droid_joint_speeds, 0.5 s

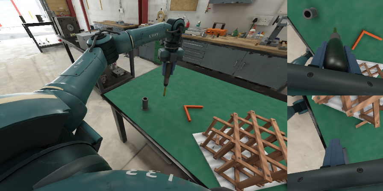R joints 118 64 -108 114 -76 92 -32, 400 -290 273, -1 0 -100, 98 -18 -1, 0. L joints 100 34 -90 62 -85 99 74, 584 259 290, 1 0 -100, 70 -71 1, 34. Torso joints 386. Base. Head 37 40. Camera 97 52 563, 61 46 -65, 60 -80 0

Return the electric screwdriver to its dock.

[0.00, 0.00, 0.00, -0.01, 0.00, 0.00, -0.01, 1.00, 0.00, -0.01, 0.00, -0.01, 0.00, 0.00, 0.00, 1.00, 0.000, -0.061, 0.058, 0.250, 0.00, 0.00]
